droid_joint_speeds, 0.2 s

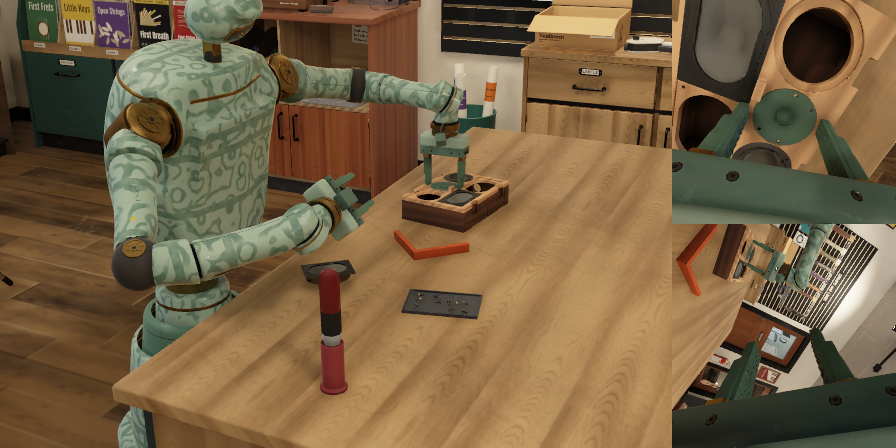R joints 56 49 -52 109 158 -50 -15, 481 -63 227, 1 100 0, -65 0 76, 54. L joints 39 75 -28 104 114 -113 -30, 446 463 71, 0 -1 -100, -100 -4 0, 72. Torso joints 229. Base. Camera 1280 -1577 855, -45 81 -38, 88 48 -3

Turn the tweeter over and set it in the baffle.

[0.00, 0.00, 0.00, 0.00, 0.00, 0.00, 0.00, 0.51, 0.01, 0.04, 0.00, 0.03, 0.04, -0.01, 0.02, 0.28, 0.000, 0.000, 0.000, 0.00]
